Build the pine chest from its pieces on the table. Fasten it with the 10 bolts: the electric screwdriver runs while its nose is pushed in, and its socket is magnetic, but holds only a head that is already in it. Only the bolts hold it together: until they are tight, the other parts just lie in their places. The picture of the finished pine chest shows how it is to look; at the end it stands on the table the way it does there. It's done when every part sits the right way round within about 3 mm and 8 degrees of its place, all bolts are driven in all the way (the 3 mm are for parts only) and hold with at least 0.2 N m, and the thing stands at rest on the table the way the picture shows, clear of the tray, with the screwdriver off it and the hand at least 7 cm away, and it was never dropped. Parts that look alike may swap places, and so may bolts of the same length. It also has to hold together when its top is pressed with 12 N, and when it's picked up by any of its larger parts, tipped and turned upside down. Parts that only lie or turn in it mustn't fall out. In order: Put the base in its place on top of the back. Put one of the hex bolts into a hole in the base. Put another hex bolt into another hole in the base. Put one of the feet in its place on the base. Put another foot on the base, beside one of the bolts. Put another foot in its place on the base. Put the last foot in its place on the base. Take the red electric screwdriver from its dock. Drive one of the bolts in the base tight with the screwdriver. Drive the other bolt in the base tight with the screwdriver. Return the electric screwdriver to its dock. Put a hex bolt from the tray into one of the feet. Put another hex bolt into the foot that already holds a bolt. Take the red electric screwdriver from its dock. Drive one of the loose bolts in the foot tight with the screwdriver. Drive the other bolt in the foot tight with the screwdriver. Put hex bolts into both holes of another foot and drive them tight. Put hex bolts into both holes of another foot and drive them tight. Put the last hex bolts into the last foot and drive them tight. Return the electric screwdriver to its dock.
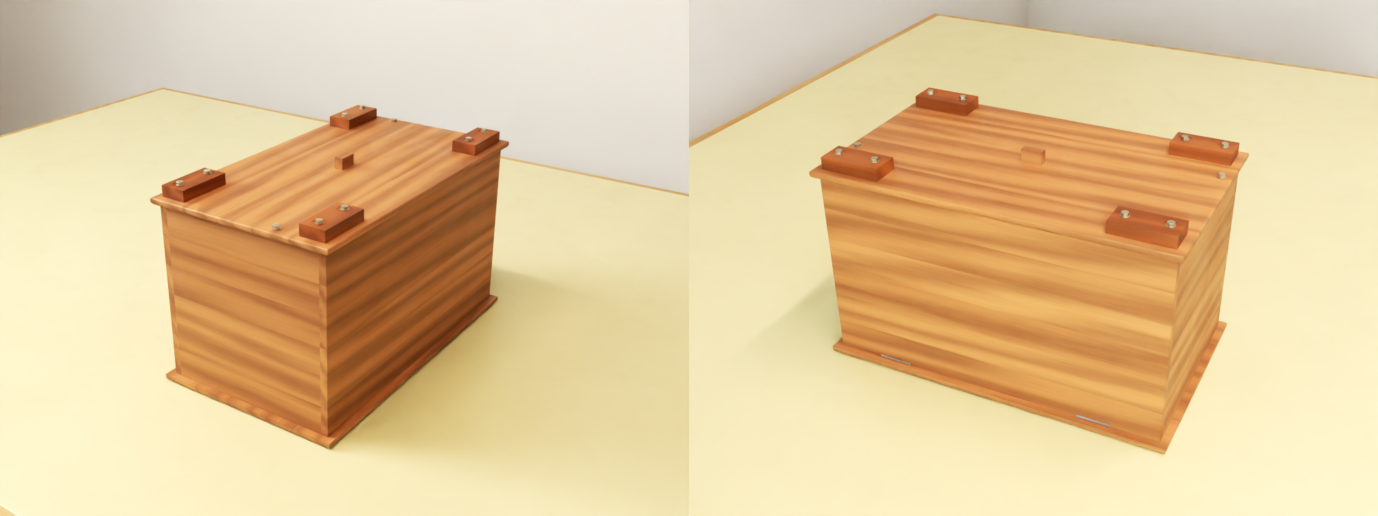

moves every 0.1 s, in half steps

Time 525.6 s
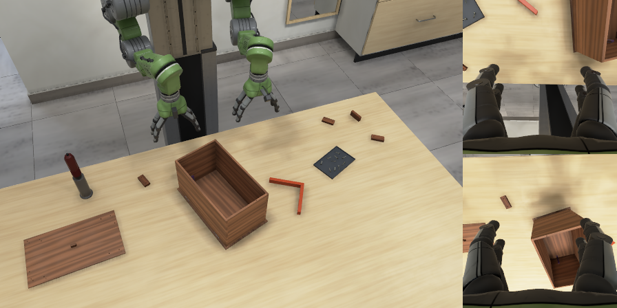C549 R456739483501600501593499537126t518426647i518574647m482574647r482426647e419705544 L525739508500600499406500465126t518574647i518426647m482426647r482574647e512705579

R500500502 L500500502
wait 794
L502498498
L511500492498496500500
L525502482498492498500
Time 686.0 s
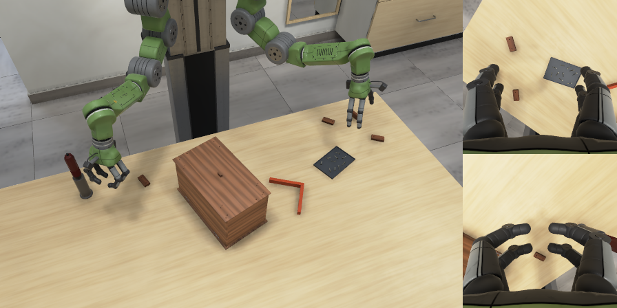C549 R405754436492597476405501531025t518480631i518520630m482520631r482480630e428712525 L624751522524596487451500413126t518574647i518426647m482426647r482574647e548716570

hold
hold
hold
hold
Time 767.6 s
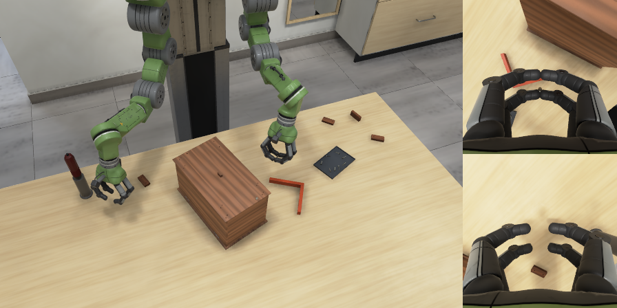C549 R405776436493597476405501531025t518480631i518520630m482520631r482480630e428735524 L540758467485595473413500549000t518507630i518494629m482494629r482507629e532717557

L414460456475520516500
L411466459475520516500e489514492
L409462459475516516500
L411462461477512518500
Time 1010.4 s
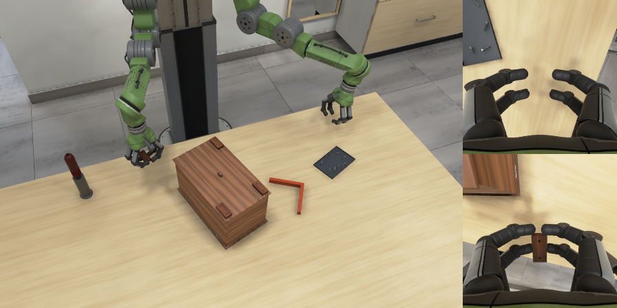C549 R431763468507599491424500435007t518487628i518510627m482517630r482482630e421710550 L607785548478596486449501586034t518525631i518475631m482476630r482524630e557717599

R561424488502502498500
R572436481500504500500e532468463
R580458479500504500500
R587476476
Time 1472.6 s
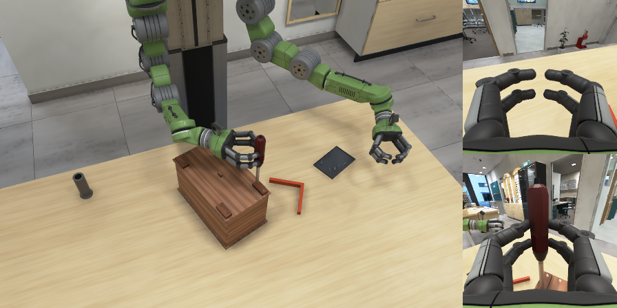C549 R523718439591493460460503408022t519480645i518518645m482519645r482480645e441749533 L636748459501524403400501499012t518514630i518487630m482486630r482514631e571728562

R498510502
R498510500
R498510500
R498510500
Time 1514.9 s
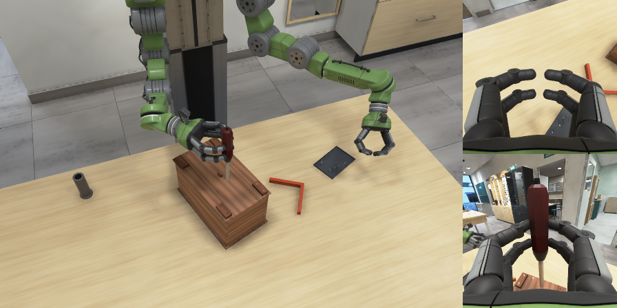C549 R498698427586493449449502414022t518480645i518519645m482519645r482480645e435737528 L623755471489567426401501516011t518513630i518487630m482487630r482513631e568715562

R406486458500510500500 L449582540539514494500
R406486458500510500500 L449584540539514494500
R409484459500512500500 L451580541540514492500
R415486460498512498500 L451582539540514490500
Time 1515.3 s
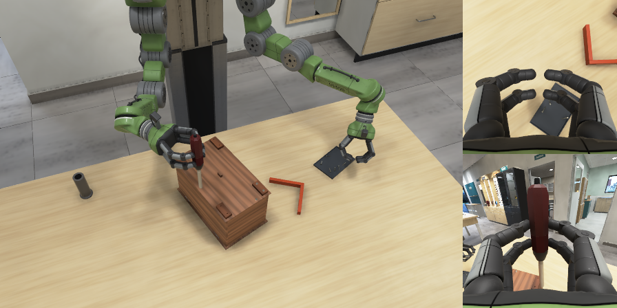C549 R478695417582493443443502418022t518480645i518519645m482519645r482480645e430735523 L613774479487585449403501526011t518513630i518487630m482487630r482513631e562717562

R427490466498512500500e480484485 L451582539542516489500
R441492476500510500500 L455580537543516487500e479518478
R460492487500508500500 L462572532539514486500
R477496494 L469562525532512489500
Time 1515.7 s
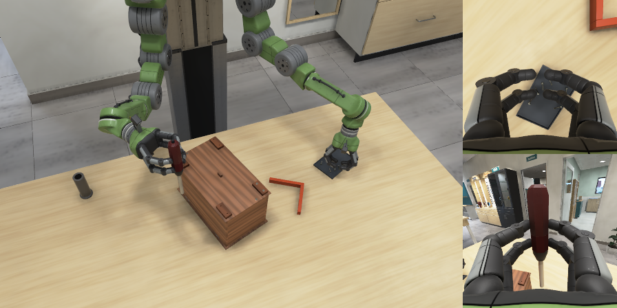C549 R467694412578493438438502422022t518480645i518519645m482519645r482480645e426734520 L604790487492597476407501536011t518513630i518487630m482487630r482513631e557721558

R492492499 L483536516519508493500
R498498502500502500500 L490524511511506496500
R499498504
Le501508496
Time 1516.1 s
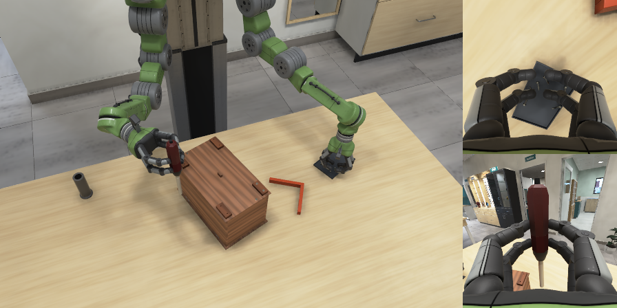C549 R467694412577493437437502422022t518480645i518519645m482519645r482480645e426734520 L603795488494598483408501540011t518513630i518487630m482487630r482513631e556722556

Re502492502
Le503502496
hold
hold
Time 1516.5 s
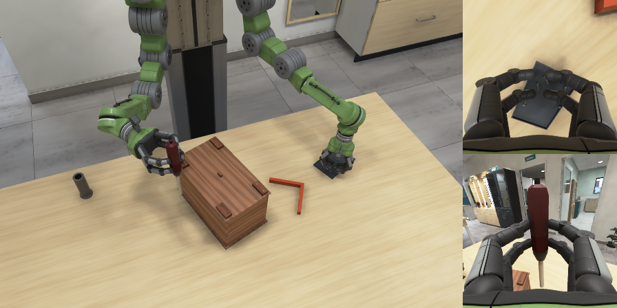C549 R466694412577493437437502422022t518480645i518519645m482519645r482480645e426734521 L602795488493598483408501540011t518513630i518487630m482487630r482513631e556723556

hold
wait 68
L500502502t500499499i500501499m500502499r500498499
L500506502t500497499i500505498m500505498r500495498
L500514502t500496498i500507497m500507497r500493497
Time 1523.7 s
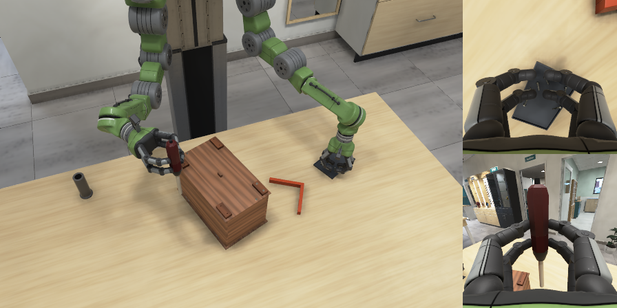C549 R466694412577493437437502422022t518480645i518519645m482519645r482480645e426733520 L603795488493598483408501540010t518513630i518487630m482488630r482512630e556723556

L500522502t500496498i500507497m500507497r500493497
L500526502t500501501i500498502m500498502r500502502
L502522500t500502502
L502516502500500500500r500504502
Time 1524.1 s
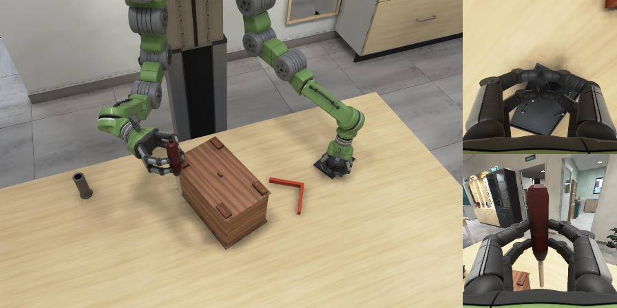C549 R466694412577493437437502422022t518480645i518519645m482519645r482480645e426733520 L603800488493598483408500540003t518510629i518491629m482492629r482508629e557725556

L500512502m500498501
L498508502
L497508504
Lt500498499i500502499m500501500r500498499
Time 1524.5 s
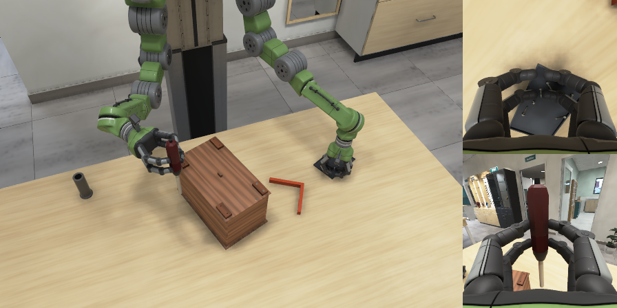C549 R466694412577493437437502422022t518480645i518519645m482519645r482480645e426733521 L603802488494598483408501540007t518511630i518489630m482490629r482511630e557725555

Lt500496499i500505498m500504499r500495498
Lt500495498i500507497m500506498r500493497
Lt500496498i500507497m500506498r500493497
Lt500497498m500505498
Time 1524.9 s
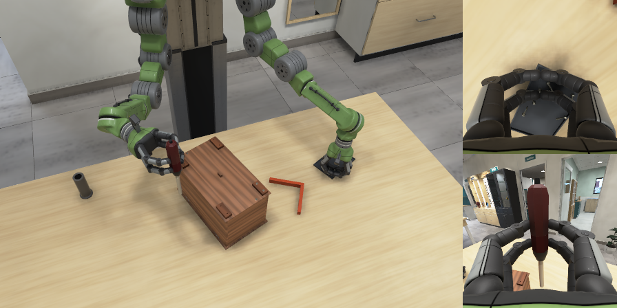C549 R466694412577493437437502422022t518480645i518519645m482519645r482480645e426733520 L603802488494598483408501540000t518507629i518494628m482493628r482507629e557725555

hold
Lt500498499i500502499m500504499r500496498
Li500503498m500505498r500495497
hold
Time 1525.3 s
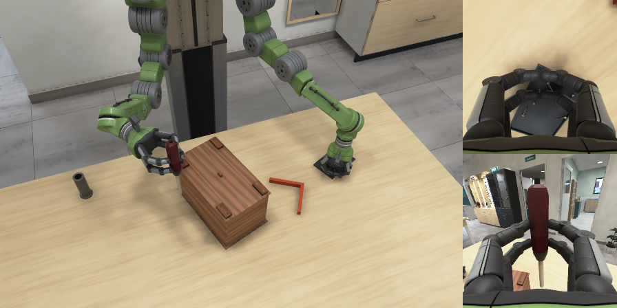C549 R466694412577493437437502422022t518480645i518519645m482519645r482480645e426733520 L603802488494598483408501540000t518507629i518494628m482493628r482507629e557725555

hold
hold
Lt500497499
hold
hold
Li500504498
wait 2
Le508472491
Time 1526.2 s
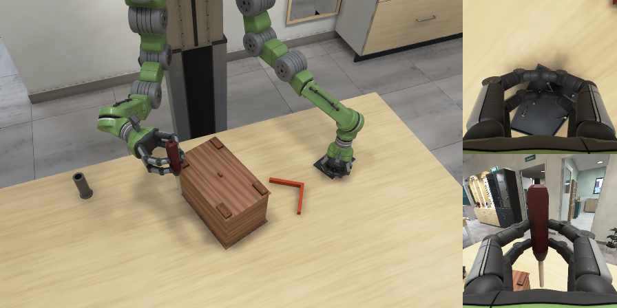C549 R466694412577493437437502422022t518480645i518519645m482519645r482480645e426733520 L603802488494598483408501540000t518506629i518494628m482493628r482507629e557725555

Re500500498
hold
Lt500498499i500503498r500495498
L498498502t500499499i500502499m500503499r500496499
